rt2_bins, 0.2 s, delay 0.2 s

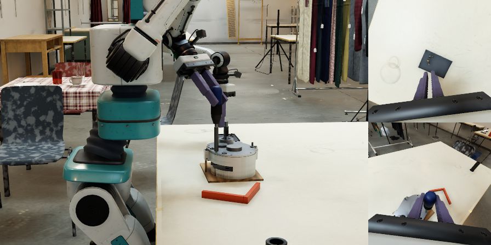R 313 -109 244, 50 -51 -70, -71 -70 1, 34. L 373 396 60, 0 0 -100, 59 -81 -1, 11. Base. Camera 140 -1693 519, 4 98 -21, 100 -4 -1

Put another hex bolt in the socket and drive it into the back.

0 128 127 127 128 128 128 207 128 128 128 128 128 128 234 128 128 128
